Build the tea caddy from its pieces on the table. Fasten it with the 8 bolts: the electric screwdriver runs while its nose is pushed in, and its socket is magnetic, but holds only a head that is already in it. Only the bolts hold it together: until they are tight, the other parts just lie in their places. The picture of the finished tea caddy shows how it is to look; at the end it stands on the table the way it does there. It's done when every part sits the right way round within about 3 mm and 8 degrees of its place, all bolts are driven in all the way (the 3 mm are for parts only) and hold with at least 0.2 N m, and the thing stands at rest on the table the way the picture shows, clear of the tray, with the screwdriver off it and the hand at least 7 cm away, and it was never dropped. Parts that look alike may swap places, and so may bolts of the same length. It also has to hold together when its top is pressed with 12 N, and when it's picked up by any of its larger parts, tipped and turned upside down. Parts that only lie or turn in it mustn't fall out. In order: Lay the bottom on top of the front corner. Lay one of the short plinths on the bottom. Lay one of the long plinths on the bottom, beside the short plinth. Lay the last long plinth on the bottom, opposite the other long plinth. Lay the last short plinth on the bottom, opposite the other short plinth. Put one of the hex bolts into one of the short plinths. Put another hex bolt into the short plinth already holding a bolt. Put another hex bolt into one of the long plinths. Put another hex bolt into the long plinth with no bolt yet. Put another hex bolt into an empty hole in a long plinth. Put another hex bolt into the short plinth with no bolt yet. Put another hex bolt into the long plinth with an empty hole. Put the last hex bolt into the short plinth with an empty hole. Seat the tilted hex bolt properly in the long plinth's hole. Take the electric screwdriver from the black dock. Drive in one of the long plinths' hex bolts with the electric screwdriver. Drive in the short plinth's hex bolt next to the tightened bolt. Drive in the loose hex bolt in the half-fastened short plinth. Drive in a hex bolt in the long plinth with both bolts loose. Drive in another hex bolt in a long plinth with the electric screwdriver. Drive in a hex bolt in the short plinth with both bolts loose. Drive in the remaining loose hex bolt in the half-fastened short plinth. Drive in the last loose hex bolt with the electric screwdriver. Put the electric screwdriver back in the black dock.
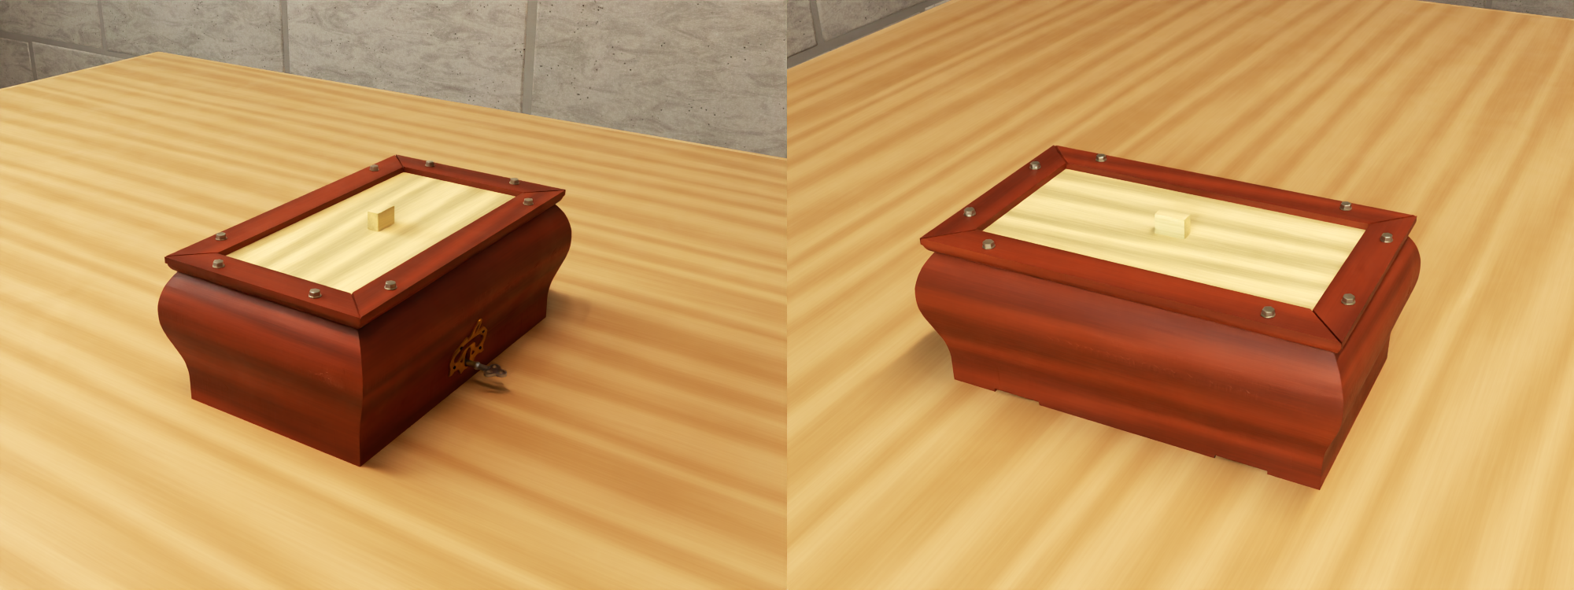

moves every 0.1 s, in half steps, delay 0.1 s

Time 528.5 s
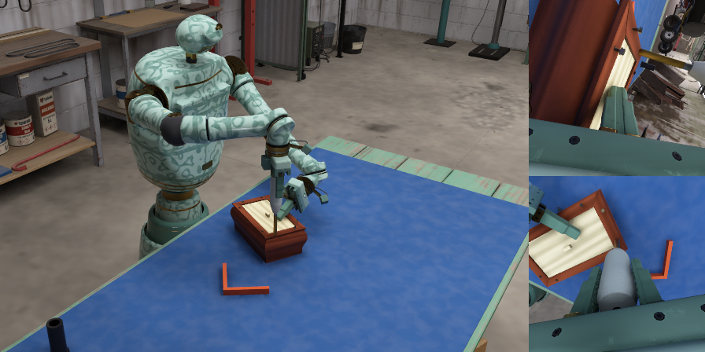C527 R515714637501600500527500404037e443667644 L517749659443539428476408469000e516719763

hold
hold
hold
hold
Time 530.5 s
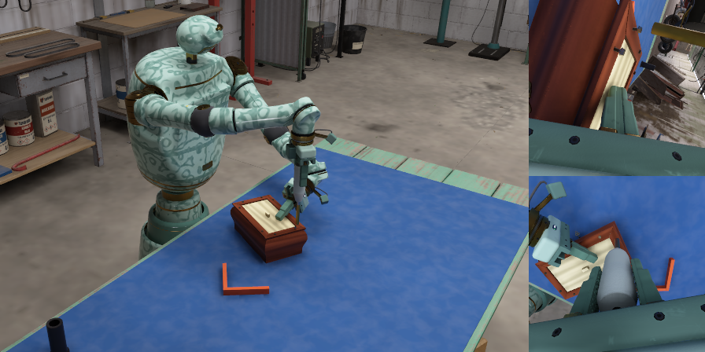C527 R532709645500600501528501404037e462667659 L517749659443539428476408469000e516719763

hold
hold
hold
hold
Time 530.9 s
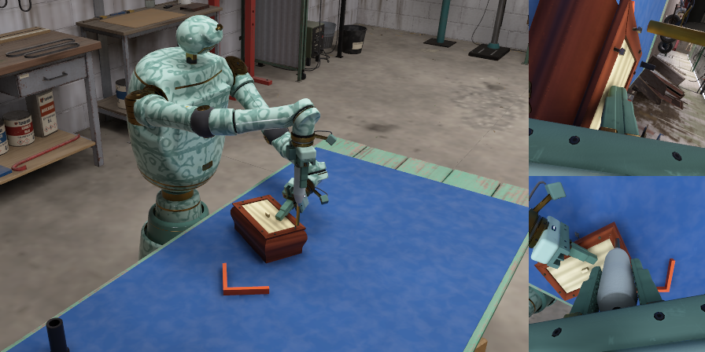C527 R533710645500600501528501404037e462667659 L517749659443539428476408469000e516719763

hold
hold
hold
hold
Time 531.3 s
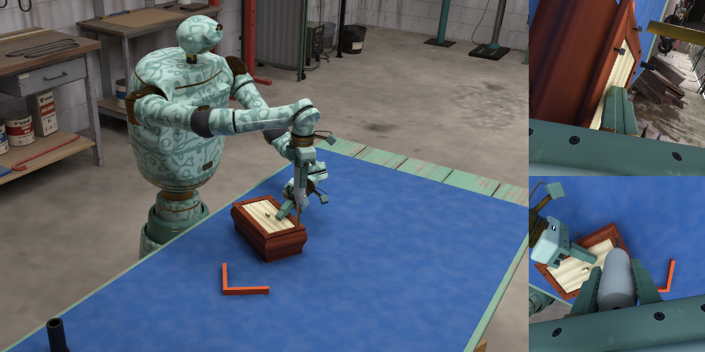C527 R533710645500600501528501404037e462667659 L517749659443539428476408469000e516719763

hold
hold
hold
hold
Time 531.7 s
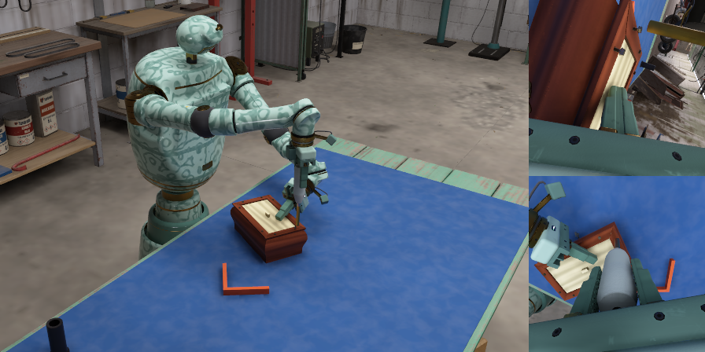C527 R533710645500600501528501404037e462667659 L517749659443539428476408469000e516719763

hold
hold
hold
hold
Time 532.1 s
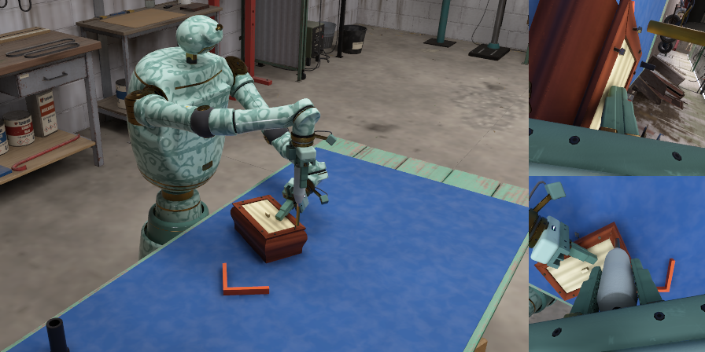C527 R533710645500600501528501404037e462667659 L517749659443539428476408469000e516719763

hold
hold
hold
hold
